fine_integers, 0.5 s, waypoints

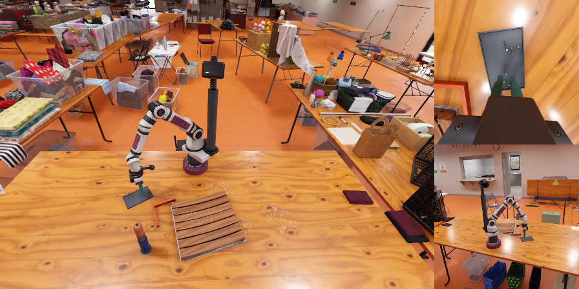R 373 -49 37, 0 0 -100, -41 -91 0, 16. Camera 667 728 979, -61 -50 -62, -66 75 5
37299,-4927,3658,-30708,6573,32,1600

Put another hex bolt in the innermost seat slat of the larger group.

37337,-4918,3090,-30720,6539,28,1000
